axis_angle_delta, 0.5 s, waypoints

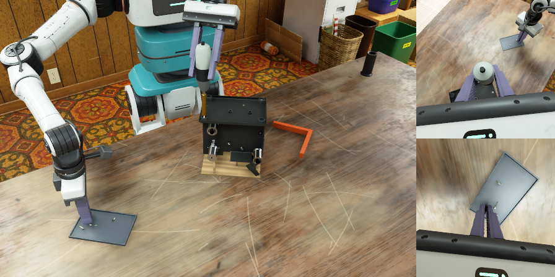R 521 -418 15, 0 0 -100, 99 -12 0, 6. L 468 -72 336, 45 -36 -81, -62 -78 0, 37. Base. Camera 1245 -359 798, -73 28 -63, 37 93 -1

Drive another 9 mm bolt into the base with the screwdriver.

right position: 0.0 0.0 0.0; rotation: -0.32 -0.95 0.00 0.1; gripper: 0.4
left position: 0.0 0.0 -0.2; gripper: 2.7
base: 0.0 0.0 0.0
